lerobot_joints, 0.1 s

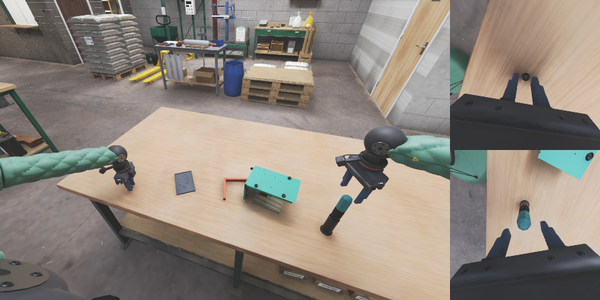R joints 88 57 -96 120 -95 83 -53, 660 -251 256, 0 0 -100, 90 44 0, 62. L joints 27 81 -54 97 77 -65 -55, 590 686 17, 0 0 -100, 95 32 0, 27. Torso joints 752. Base. Camera 143 30 763, 74 24 -63, 31 -95 0
{"right_j1.pos": 88.2, "right_j2.pos": 57.4, "right_j3.pos": -96.5, "right_j4.pos": 120.0, "right_j5.pos": -95.2, "right_j6.pos": 83.3, "right_j7.pos": -52.9, "right_grip.pos": 57, "left_j1.pos": 26.9, "left_j2.pos": 80.8, "left_j3.pos": -53.6, "left_j4.pos": 97.0, "left_j5.pos": 77.5, "left_j6.pos": -64.9, "left_j7.pos": -55.3, "left_grip.pos": 24, "t1.pos": 752.3, "forward.pos": 0.0, "left.pos": 0.0, "turn_left.pos": 0.0}

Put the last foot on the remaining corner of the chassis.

{"right_j1.pos": 88.1, "right_j2.pos": 57.4, "right_j3.pos": -96.5, "right_j4.pos": 120.0, "right_j5.pos": -95.3, "right_j6.pos": 83.2, "right_j7.pos": -52.9, "right_grip.pos": 57, "left_j1.pos": 27.3, "left_j2.pos": 80.6, "left_j3.pos": -54.6, "left_j4.pos": 96.6, "left_j5.pos": 77.2, "left_j6.pos": -64.2, "left_j7.pos": -55.2, "left_grip.pos": 24, "t1.pos": 753.8, "forward.pos": 0.0, "left.pos": 0.0, "turn_left.pos": 0.0}
